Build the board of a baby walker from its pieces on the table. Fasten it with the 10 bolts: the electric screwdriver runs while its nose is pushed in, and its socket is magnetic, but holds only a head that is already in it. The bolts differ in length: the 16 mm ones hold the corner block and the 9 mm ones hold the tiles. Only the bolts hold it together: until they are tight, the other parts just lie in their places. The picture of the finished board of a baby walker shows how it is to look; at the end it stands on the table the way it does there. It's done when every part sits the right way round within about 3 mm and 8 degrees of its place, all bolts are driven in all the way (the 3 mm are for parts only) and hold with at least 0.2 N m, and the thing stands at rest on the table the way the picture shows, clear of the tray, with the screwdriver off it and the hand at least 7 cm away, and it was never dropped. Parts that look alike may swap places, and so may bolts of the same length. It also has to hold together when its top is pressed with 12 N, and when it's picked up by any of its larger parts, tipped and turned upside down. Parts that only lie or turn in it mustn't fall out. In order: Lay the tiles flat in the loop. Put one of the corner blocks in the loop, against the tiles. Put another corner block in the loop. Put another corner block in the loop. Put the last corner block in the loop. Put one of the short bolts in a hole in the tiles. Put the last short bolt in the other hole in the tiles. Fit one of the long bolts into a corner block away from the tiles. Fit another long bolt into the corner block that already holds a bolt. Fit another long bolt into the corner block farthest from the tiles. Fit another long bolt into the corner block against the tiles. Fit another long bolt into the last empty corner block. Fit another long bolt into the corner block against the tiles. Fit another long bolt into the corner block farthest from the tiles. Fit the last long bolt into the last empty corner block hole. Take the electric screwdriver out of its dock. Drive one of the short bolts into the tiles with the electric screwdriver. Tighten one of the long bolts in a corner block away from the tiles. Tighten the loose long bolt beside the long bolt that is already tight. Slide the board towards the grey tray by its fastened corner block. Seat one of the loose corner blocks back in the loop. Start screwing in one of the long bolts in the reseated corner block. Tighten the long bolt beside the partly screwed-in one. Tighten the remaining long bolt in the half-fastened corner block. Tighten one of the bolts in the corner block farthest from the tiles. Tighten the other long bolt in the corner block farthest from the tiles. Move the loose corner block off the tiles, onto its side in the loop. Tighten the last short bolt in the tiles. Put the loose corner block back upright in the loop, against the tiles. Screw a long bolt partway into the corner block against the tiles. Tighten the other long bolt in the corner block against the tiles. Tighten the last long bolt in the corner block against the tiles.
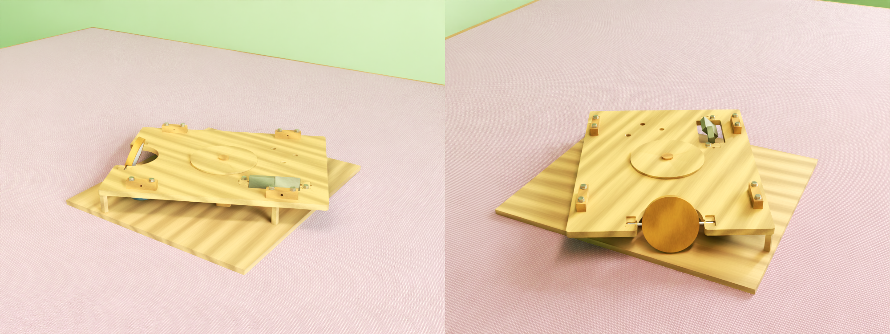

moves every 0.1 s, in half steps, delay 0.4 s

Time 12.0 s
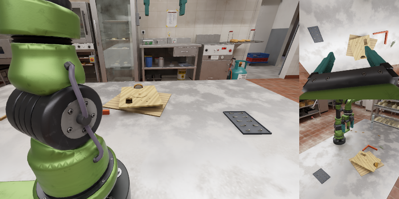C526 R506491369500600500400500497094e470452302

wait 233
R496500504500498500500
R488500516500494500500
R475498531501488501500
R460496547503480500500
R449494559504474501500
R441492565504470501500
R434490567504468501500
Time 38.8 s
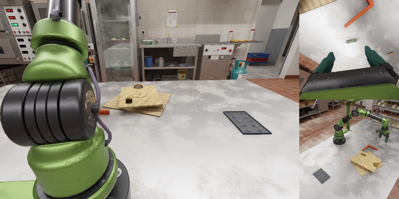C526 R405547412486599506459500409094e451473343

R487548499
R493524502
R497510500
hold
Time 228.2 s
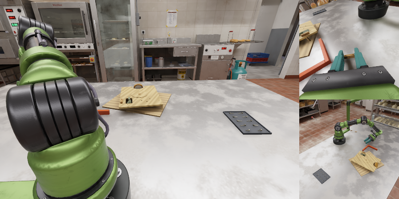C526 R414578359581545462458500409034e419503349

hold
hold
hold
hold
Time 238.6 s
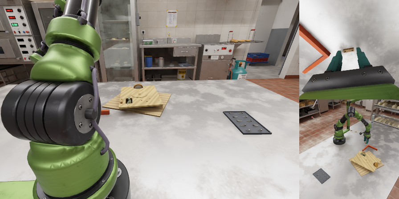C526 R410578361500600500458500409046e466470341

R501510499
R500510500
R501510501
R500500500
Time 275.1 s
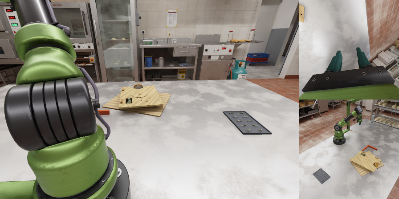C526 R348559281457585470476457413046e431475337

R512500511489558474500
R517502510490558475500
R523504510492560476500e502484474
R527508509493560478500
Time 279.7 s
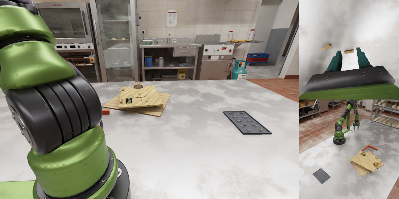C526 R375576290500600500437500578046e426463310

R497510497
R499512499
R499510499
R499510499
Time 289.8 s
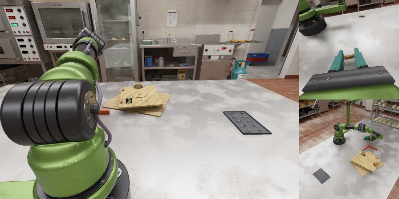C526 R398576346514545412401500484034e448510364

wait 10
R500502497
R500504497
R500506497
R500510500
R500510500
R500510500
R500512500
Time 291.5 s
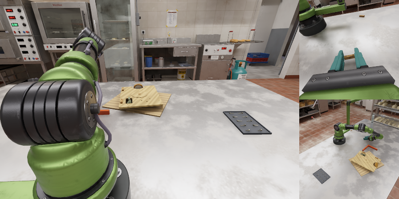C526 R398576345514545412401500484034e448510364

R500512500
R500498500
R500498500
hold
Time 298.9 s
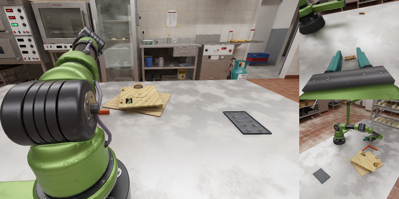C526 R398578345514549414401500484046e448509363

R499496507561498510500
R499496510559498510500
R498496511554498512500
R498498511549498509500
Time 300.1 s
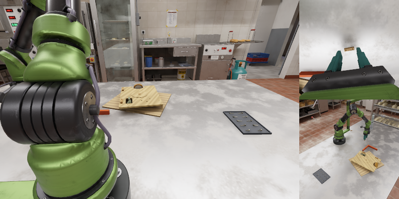C526 R397576349500600498402500481046e454467337

hold
hold
hold
hold
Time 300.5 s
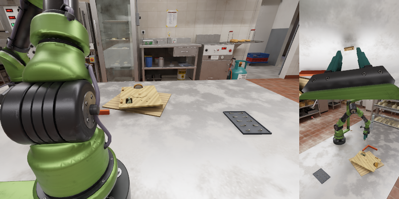C526 R397576349500600500402500481046e454467336

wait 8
R500504500
R501508501
R500512500500502500500
R499512499
R500512497
R500510497
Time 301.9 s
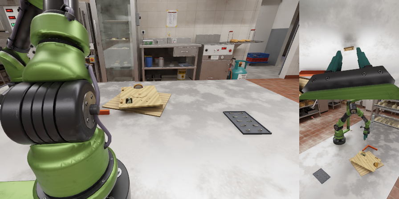C526 R397576349500600500402500481046e454467336

R501510499
R501512499
R500512500
R500512500
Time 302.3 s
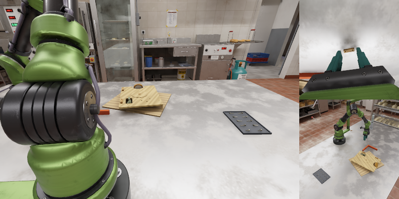C526 R397579349500600500402500482046e453468337

R500512500
R500510500
R499510501
R500500500
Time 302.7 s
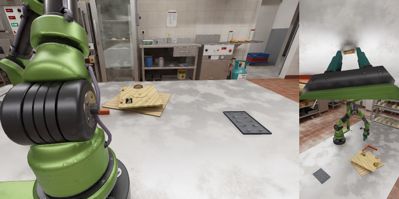C526 R397581349500600500402500482046e452469338

hold
hold
hold
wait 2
R500500500500500500497
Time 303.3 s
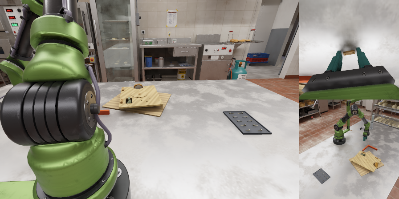C526 R397582349500600500402500482046e451469339

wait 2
R499500501500500500497
hold
R501500501500500500497
hold
R500500500500500500497
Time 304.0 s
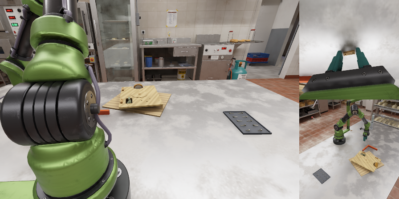C526 R397582349500600500402500482039e451469339

hold
R500500500500500500497
hold
hold
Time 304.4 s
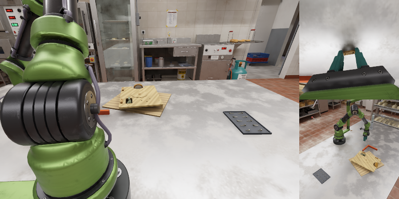C526 R397582349500600500402500482034e451469339

R500500500500500500497
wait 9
R500494500
R500486500
R505474507500504500500
R512462516500508500500
R521454533500516500500
R535452548500524500500
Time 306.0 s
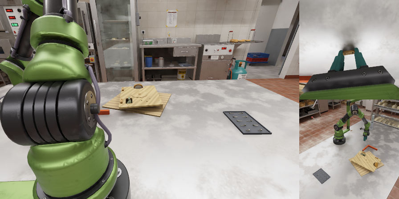C526 R397582349500600500402500482034e451469339

R547458559500530500500
R557468565500536500500
R565478568500538500500
R571484567499538499500e537500498
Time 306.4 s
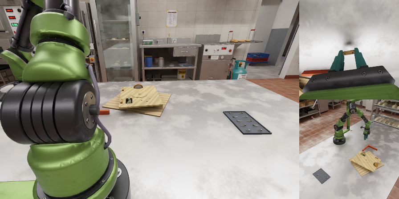C526 R400574353500600500401500488034e456466335

R577490567499538499500
R579494564500540500500
R579496559501540499500
R580494551501538499500
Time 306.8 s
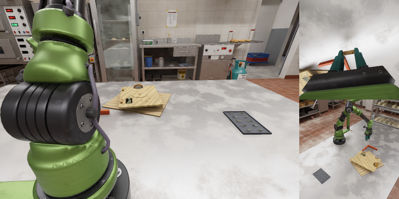C526 R411567366499600500401499513034e463463331

R583494548500538500500
R587496547500538500500
R590498541500536500500e534508501
R594500534501536499500
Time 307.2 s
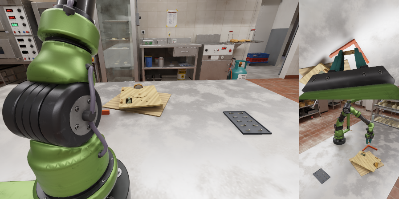C526 R428565380500600499409500541034e470463332

R600500529501536499500
R602500528500536500500
R602504522500536500500
R597506518500536500500
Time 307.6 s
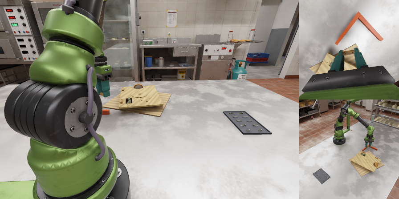C526 R446564390499600499423500564034e476464332

R597506512501534499500e534510498
R597504507501534499500
R596508498500534500500
R593512493500532500500
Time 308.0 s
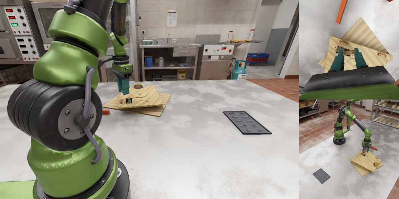C526 R467565395499600500443500582034e482466331

R589516492500528500500
R577516492499526499500
R558514493500520497500
R536510493501512499500
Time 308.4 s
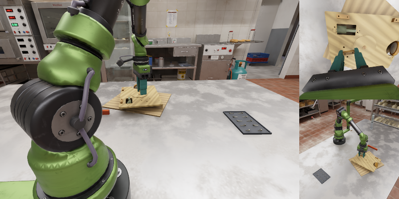C526 R488566397499600500466500594034e489468331

R518506495500506500500
R507502498
hold
hold
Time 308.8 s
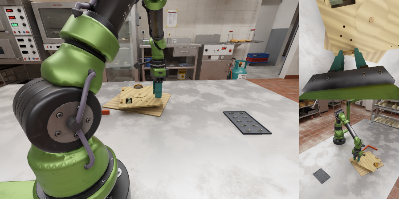C526 R504569395500600500485500599034e494470331

hold
hold
hold
hold
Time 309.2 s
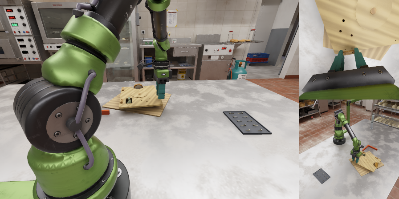C526 R507570395500600500487500599034e495470331

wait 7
R497504500
R494508500
R494510500
R497512500
R499512499
R499512499
R499508499
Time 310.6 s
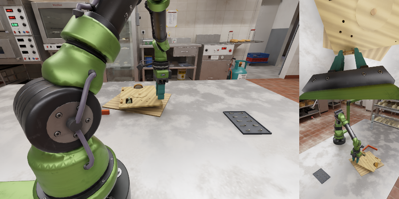C526 R506571395500600500487500599034e495471331

R500506497e508504497
R500500500e500500500
hold
hold
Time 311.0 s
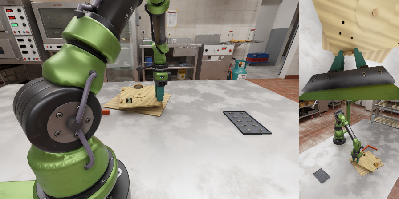C526 R506573395500600500487500599034e495471332

hold
hold
hold
hold
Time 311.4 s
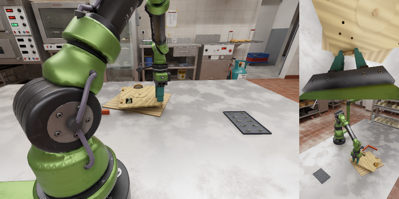C526 R505573395500600500487500599034e495471332

R501500499
hold
hold
R499498499
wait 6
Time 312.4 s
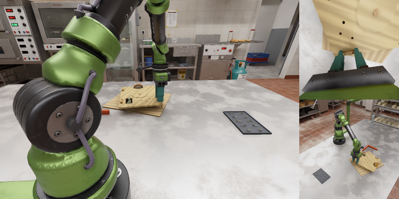C526 R505573394500600500487500599034e495471332

hold
hold
R500502500
R500506500
R500506500
R500500500500500500497
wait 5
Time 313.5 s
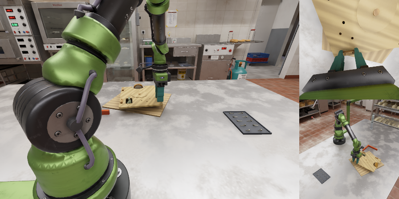C526 R505573394500600500487500599034e495471332

hold
R499500499500500500515
R499500499500500500510
hold
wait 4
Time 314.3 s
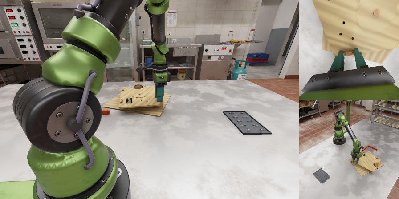C526 R505573394500600500487500599034e495471332

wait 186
R501496501
R501488501
R494478500
R485470502500498500505
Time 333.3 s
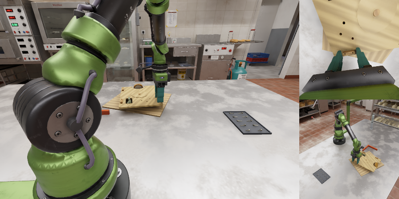C526 R505573394500600500487500599044e495471332

R464464507500494500500
R440462510500492500500
R420464511500492500497
R409468511497492500500
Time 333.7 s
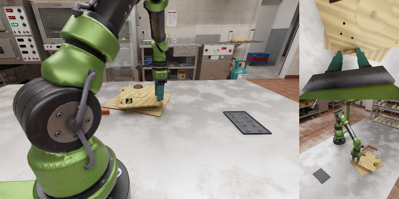C526 R505570394500600500487500599044e494470331

R403476509497490500500
R401484502499488499500
R398488496499488499500e470492503
R396490495497488500500
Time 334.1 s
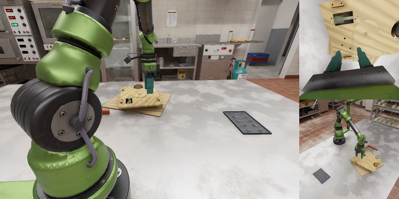C526 R491562396500600500482500598047e488466329

R396492489499488501500
R396492481500488500500
R398494475499488499500
R398494472499488499500
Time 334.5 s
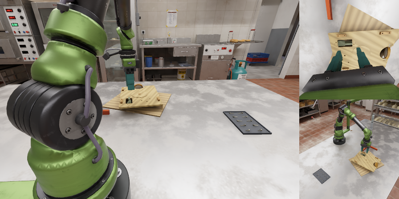C526 R470559397501600498474502596046e480464330

R402494468499488499500
R408496462499488499500
R413498456499488499500e474496496
R417498452500488500500
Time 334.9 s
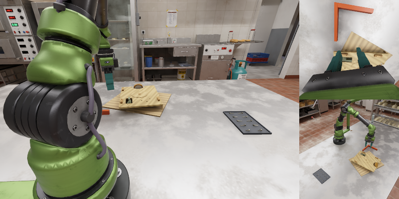C526 R448557392502600497465503594046e472463330

R418498447500488500500
R417498443499488499500
R419502437499486499500
R423506436499486499500
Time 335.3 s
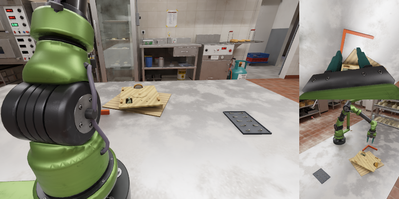C526 R428556384503600497457505590046e465461329

R429510433500488497500
R430514428501488499500
R433514425500486500500
R437514424499486499500e472506501
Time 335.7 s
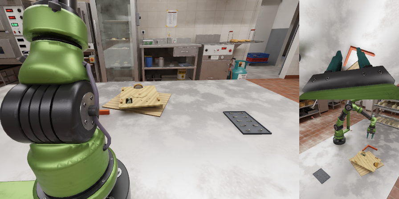C526 R411557371505600497448505585046e459460327

R445522423500488497500
R454534426501488499500
R461542430500488500500
R467542435500490500500
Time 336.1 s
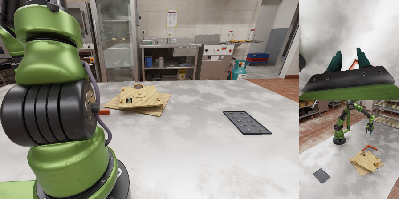C526 R398559357507600498441506581046e451460326

R475536447500492500500
R481524464
R491514481500498500500
R497506492
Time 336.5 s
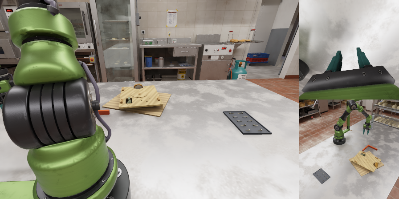C526 R387567340508600499434507575046e444462326

hold
hold
hold
hold
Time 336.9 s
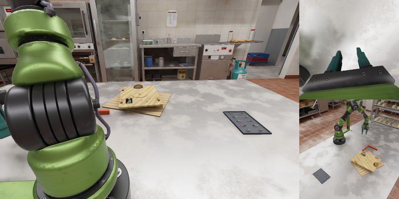C526 R384571333509600499431507572046e438464327

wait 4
R495502485500498500500e496504504
R485508451501492499500e485508502
R474516406501486499500e469512499
R471520365501480501500e456516492
R478518337502476504500e447518487
